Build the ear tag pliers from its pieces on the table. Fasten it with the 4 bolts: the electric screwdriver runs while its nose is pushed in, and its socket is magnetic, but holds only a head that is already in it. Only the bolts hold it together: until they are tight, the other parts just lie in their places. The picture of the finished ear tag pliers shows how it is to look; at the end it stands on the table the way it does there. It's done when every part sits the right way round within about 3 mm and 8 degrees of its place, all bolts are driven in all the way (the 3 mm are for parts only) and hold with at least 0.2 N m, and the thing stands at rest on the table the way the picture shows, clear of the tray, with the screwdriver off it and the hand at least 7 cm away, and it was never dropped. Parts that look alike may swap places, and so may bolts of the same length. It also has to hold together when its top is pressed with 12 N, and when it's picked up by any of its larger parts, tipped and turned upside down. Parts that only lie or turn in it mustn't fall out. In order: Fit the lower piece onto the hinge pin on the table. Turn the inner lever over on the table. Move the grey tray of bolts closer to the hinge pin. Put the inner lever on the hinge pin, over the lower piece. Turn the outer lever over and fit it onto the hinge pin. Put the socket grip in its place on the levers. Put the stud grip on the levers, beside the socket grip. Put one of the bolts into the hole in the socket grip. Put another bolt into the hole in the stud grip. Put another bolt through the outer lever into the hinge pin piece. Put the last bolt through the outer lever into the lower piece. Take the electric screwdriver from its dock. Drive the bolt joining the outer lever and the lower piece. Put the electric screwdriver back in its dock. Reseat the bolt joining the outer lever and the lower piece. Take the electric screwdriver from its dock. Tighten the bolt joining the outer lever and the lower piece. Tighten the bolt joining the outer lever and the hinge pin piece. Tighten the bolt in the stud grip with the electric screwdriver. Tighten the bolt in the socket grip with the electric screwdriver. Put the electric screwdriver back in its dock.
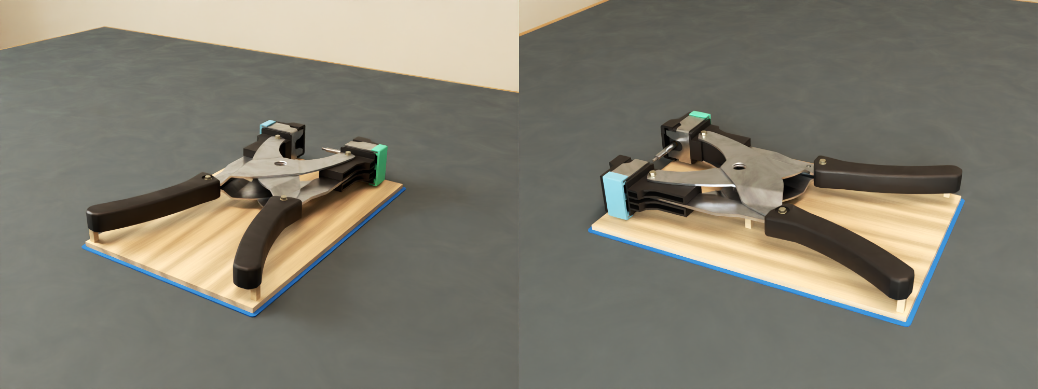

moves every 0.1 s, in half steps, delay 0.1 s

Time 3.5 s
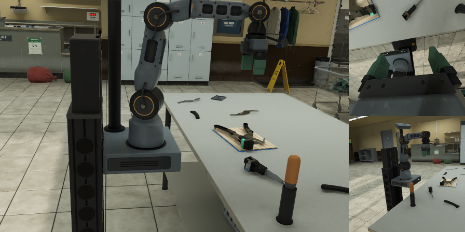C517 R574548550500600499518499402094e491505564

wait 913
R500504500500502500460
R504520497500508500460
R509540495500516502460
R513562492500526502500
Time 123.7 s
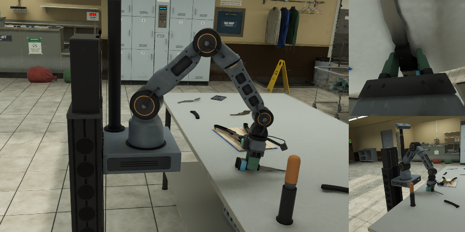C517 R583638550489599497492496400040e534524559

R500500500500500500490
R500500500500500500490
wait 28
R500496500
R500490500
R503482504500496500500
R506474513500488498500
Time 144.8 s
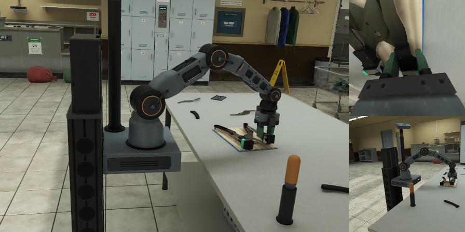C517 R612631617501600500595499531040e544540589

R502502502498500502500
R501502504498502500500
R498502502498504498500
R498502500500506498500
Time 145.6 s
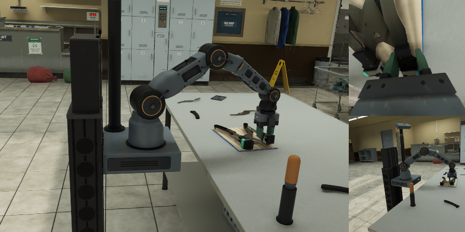C517 R612632617501600499596499528040e543540589

R502504502502496502500
R499500504500496502500
R496500503498496502500
R496502501498496500500
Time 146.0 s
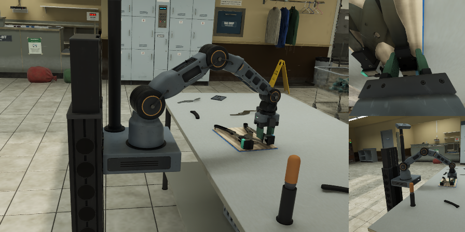C517 R612632617500600500595500530040e544541589

R498502498498500500500
R499504496
R501504496500504498500
R502502500502506498500
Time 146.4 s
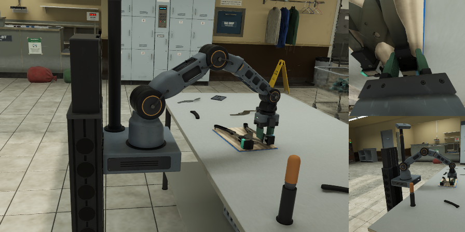C517 R612633617501600499595500531040e544541590

R502500502502506500500
R500502502
R498504502502500502500
R496504501500498502500
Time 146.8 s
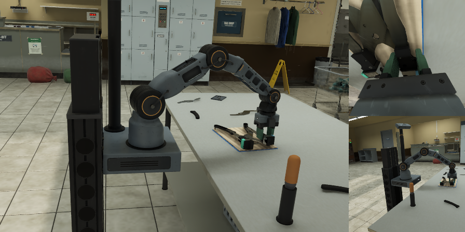C517 R612633617501600500596499528040e544541590

R496504499500496502500
R497504496498494500500
R500504498
R502502500498498500500
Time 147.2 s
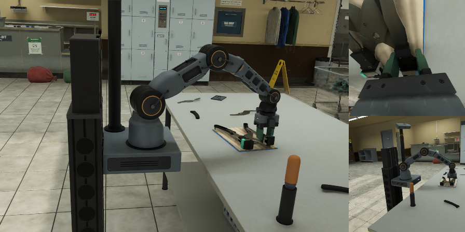C517 R612633617501600500595499531040e544541590

R502502502500498498500
hold
hold
hold
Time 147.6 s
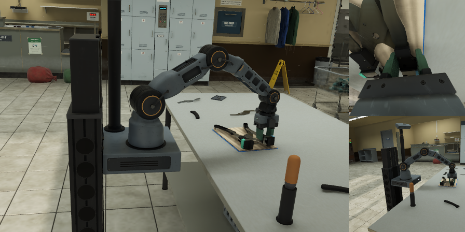C517 R612634617501600499595499532040e544541590

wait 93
R502498500500500500500
R500498498500500502500
R498498498498500502500
hold
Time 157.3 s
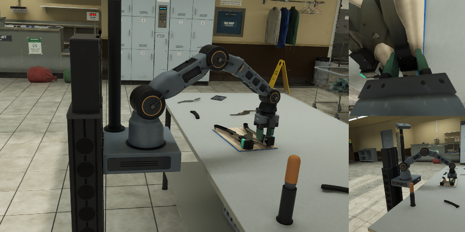C517 R612634617500600499595500532040e544541590

R496500499
R498500498500502500500
R498500498500504500500
R498502498498506500500
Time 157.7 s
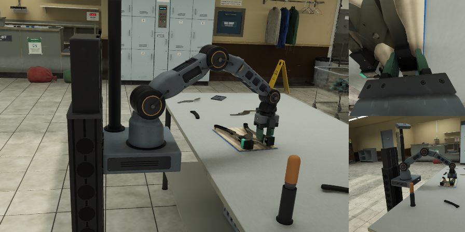C517 R612634617501600499595500531040e544541590

R498502498498506500500
hold
hold
R496502499498498500500
R496502499498496500500
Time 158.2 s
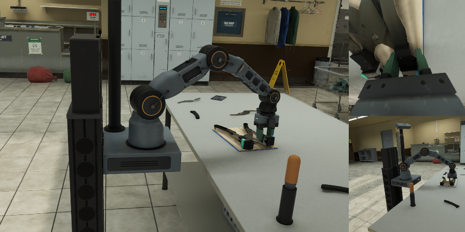C517 R612634617501600498596500528040e544541590

R496502499498494500500
hold
R496502499498496502500
hold
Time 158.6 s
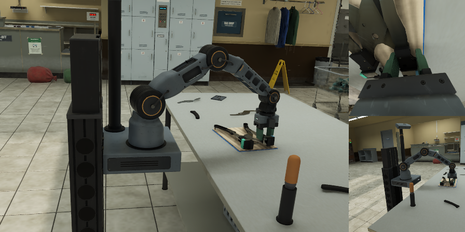C517 R612634617501600498595499530040e544541590

R498502498498498500500
R498502498498502500500
hold
R498500498498504500500
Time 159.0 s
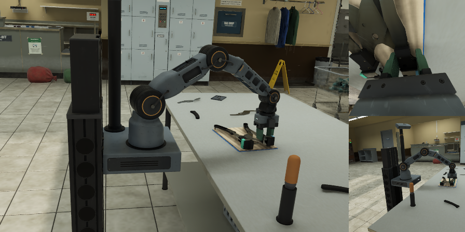C517 R612634617501600498595500530040e544541590

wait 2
R498502498498502500500
R498502498498500500500
R500502498498498500500
R500504498
R502504500
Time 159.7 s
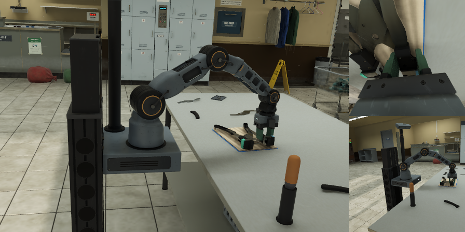C517 R612634617501600497595500530040e544542590

R502504500500500500500
R502502502502502500500
R500502502502502500500
R498502500
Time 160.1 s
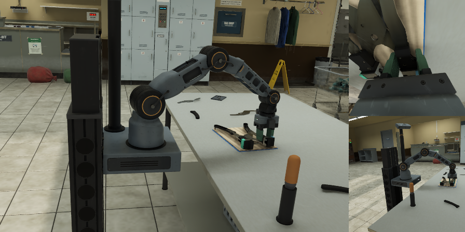C517 R612635617500600497595500530040e544542590

R498502498500500500500
R500502498500498500500
R502502498502498502500
R502504498
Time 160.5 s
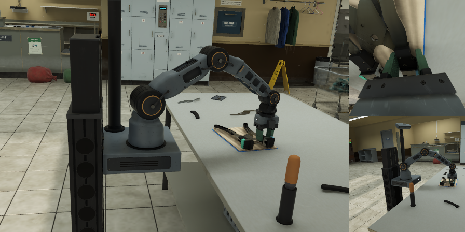C517 R612635617501600498595500530040e544542590

R502502498500500500500
hold
hold
hold
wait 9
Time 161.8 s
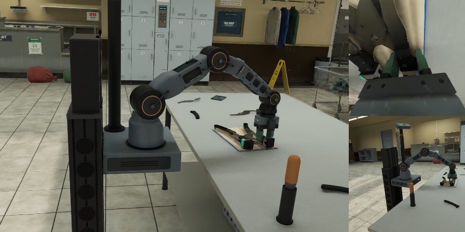C517 R612635617500600499595501530040e545543590

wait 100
R500502498500500500514
R500502498500500500509
hold
hold
hold
hold
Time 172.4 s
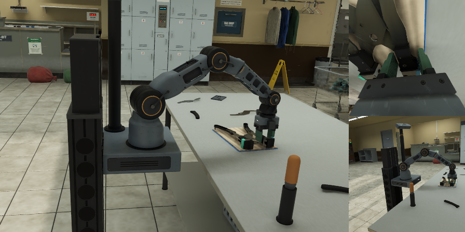C517 R612636616500600499595501530049e545543590

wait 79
R500496500
R500488500
R500474500500502500500
R496462501498504500500
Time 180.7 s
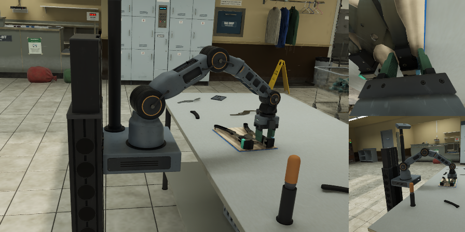C517 R612635616500600499595501530049e544542590

R486452498494508501500
R471444494486514502500
R454432493478522503500
R436424493470530504500
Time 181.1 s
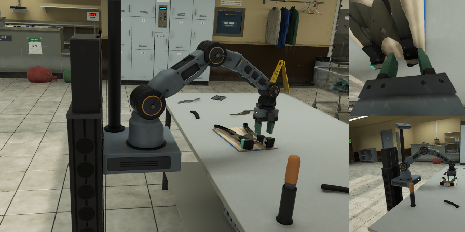C517 R610627616499600496597502526049e540536590

R424418493467536507500
R418416492463540508500
R418420490463540508500
R416422492461540508500
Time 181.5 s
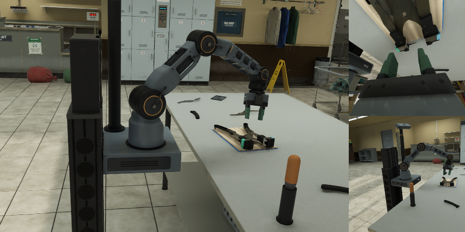C517 R595608614492596473600508498049e531527591

R414420493461542508500
R414420495461542508500
R418422494463540508500
R422424493465538507500
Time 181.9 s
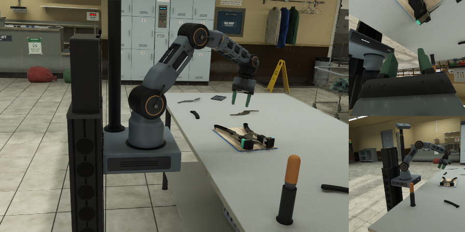C517 R579594613480587455595508471049e522521592

R434434494471532506500
R447448496477524506500
R467466499484516504500
R486484500492508503500
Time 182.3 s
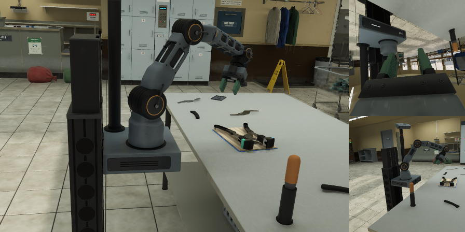C517 R563578611463574443584500446049e517517591

hold
hold
hold
hold
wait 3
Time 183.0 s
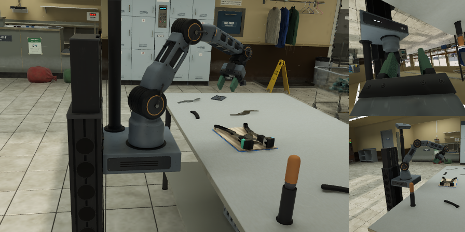C517 R562576611460571442582500443049e517517591

R498500500 B499500503
R497500505 B498500508
R494500511500496498500 B497500516
R490500518500494500500 B496500524
R487500520500494500500 B495500531
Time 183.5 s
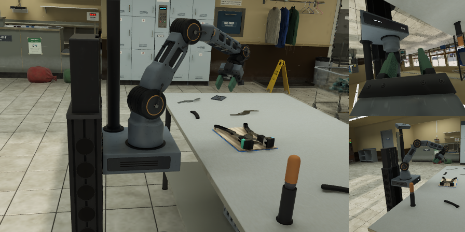C517 R559576614462571441584499445049e515517592

R487500520500494500500 B494500536
R487500520500494500500 B493500542
R489500518500494500500 B491500548
R486500516500494500500 B490499554
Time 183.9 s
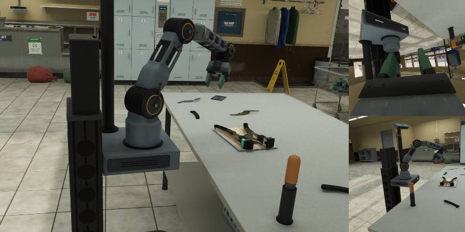C517 R548576626471571436591499458049e508517598

R484500516500494500500 B489499560
R486500514500494500500 B489499564
R488500512 B488499568
R487500510500496500500 B487499573
